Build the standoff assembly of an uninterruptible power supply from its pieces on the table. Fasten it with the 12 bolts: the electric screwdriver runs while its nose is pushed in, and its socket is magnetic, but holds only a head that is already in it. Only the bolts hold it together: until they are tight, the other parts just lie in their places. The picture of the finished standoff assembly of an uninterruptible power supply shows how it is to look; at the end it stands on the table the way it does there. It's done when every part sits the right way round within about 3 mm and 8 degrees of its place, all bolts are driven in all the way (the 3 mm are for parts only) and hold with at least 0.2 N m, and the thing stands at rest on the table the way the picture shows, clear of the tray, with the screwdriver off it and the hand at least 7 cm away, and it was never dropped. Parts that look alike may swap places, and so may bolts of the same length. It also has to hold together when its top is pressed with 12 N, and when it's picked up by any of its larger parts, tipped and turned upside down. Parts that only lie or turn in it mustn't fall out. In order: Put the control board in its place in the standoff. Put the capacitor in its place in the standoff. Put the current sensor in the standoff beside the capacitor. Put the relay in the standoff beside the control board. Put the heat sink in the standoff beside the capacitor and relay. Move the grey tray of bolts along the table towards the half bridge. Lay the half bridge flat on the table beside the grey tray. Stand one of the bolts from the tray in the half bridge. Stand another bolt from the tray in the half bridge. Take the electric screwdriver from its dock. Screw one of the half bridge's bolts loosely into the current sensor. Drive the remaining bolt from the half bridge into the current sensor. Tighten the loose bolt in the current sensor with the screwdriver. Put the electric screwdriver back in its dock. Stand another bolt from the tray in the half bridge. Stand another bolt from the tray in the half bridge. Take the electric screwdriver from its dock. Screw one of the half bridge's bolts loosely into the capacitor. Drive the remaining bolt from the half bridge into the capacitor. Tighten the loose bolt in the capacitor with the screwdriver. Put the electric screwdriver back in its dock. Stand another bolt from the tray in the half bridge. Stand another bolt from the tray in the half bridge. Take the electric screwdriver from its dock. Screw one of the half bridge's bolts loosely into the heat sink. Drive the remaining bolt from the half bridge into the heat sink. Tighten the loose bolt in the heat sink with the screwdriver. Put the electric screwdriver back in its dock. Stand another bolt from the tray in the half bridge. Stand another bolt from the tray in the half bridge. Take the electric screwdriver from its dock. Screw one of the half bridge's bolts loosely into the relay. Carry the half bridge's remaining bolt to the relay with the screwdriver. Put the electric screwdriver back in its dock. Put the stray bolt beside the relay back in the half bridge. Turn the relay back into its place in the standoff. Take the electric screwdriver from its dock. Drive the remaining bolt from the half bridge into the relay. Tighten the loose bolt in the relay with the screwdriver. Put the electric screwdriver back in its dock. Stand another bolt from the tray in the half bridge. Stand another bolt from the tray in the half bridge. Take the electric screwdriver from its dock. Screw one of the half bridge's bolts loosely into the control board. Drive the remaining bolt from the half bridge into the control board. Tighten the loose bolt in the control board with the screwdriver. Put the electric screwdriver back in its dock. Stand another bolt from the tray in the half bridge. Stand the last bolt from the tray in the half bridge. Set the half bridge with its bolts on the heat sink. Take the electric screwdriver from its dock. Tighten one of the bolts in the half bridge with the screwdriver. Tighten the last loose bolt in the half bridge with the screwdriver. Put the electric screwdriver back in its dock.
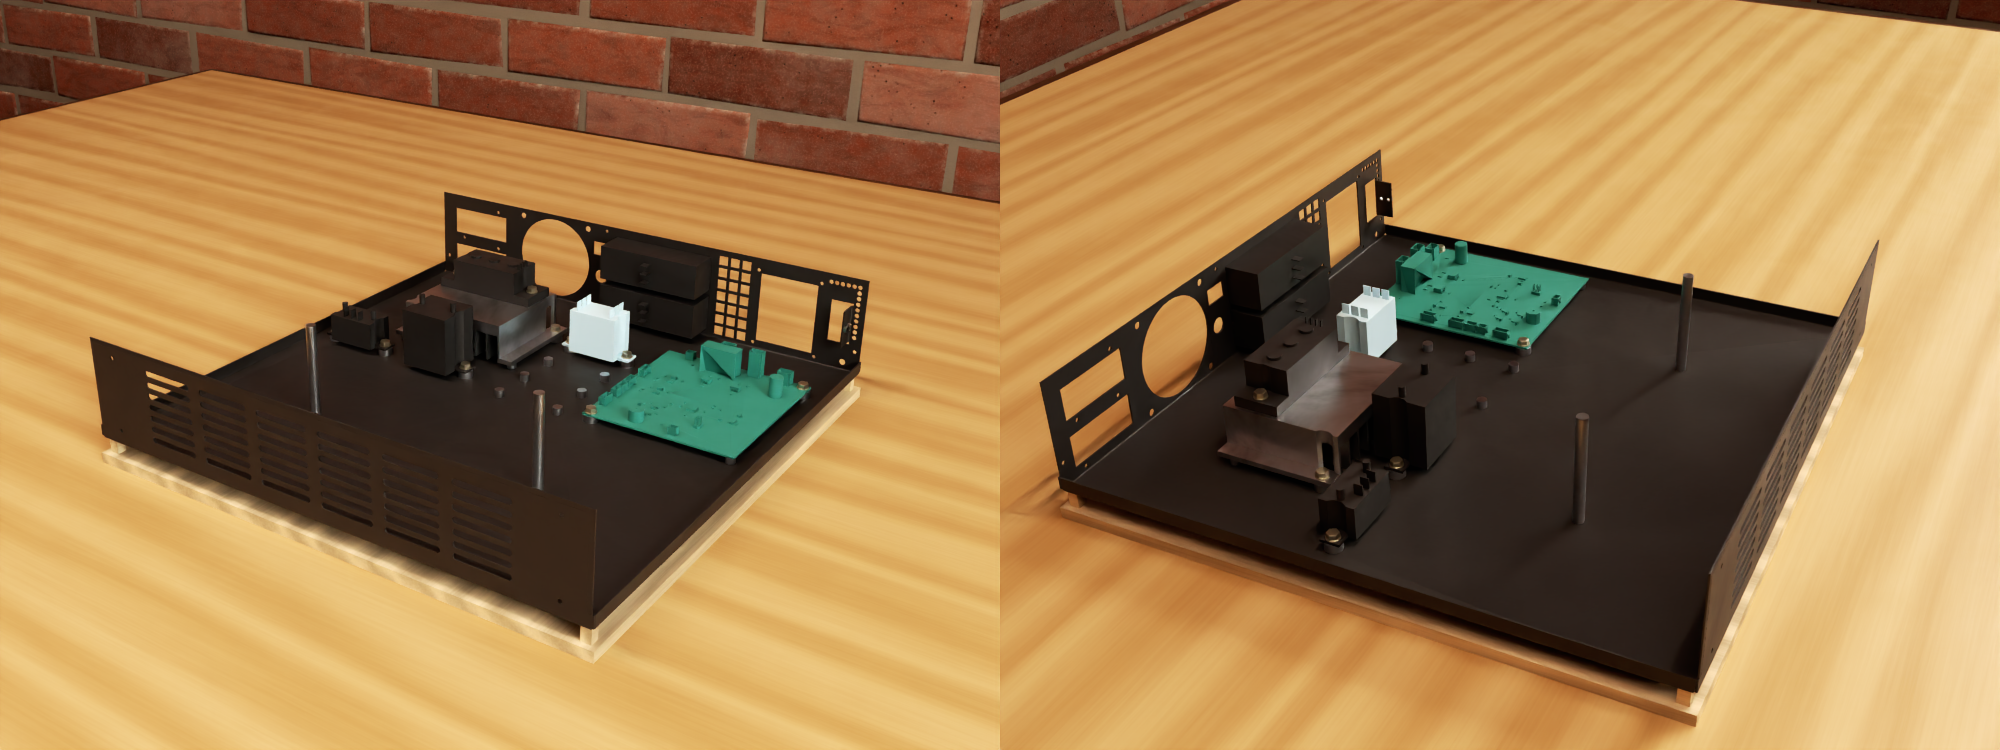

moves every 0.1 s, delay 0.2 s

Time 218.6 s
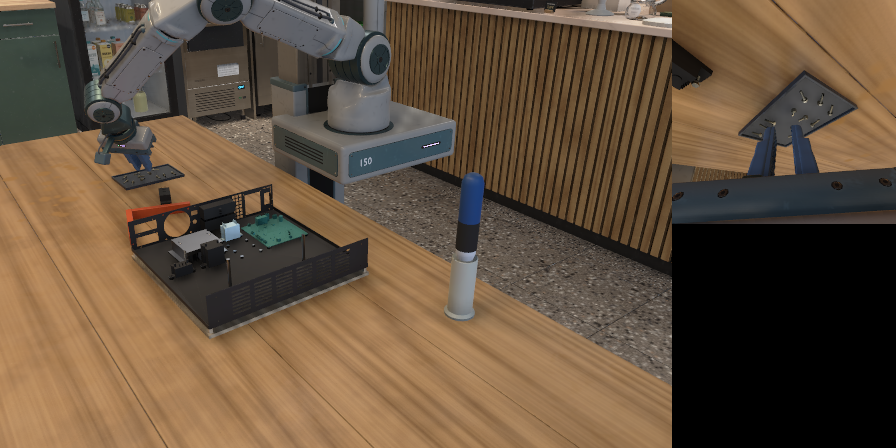C525 R388625590511579560402499520015e450525537

R498511504
R499510501503501499500
R500506501
hold
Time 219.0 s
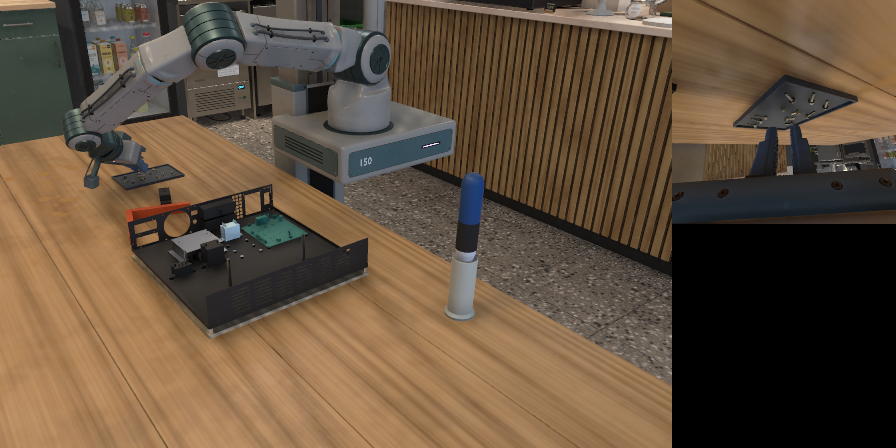C525 R386627592522563575404499529013e446543534

hold
hold
hold
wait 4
R500500500500500500503
